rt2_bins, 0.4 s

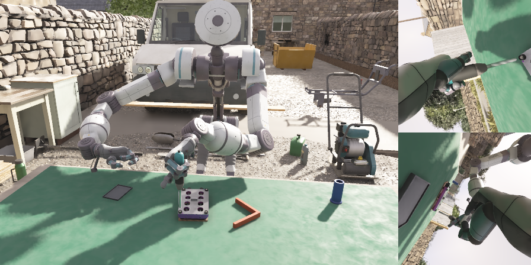R 757 -333 141, 82 57 -1, -57 82 7, 9, tips 24 37 134, 26 79 135, 9 55 93. L 969 -34 198, 78 49 -39, -54 84 -4, 0, tips 85 -118 97, 30 -39 89, 7 -40 73. Base. Camera 1878 126 689, -94 -12 -33, -13 99 0

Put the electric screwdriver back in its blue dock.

0 128 128 128 128 128 128 236 128 128 128 128 128 128 128 128 128 124 139 136 128 128 128 255 128 128 128 128 128 128 128 128 128 128 128 128
